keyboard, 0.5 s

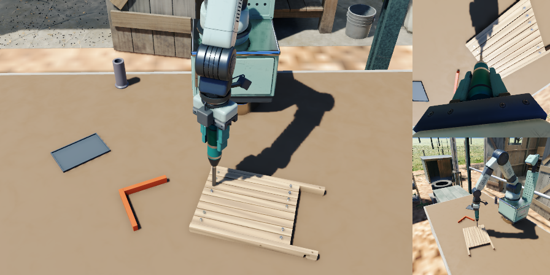R 17 731 797, 0 100 0, 76 0 -65, 37. Camera 915, 0 67 74, 100 0 0

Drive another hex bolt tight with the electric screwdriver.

> f1 x37
